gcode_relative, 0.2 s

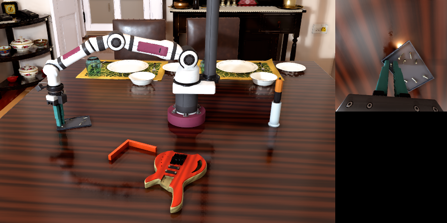R 109 -541 787, 0 0 -100, -93 37 0, 10. Camera 1430 4 1467, -90 -6 -42, -6 100 -1

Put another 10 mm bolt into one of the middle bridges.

G91 G1 X-0.7 Y0.0 Z-4.3 A0.0 B0.0 C0.8 S10.1
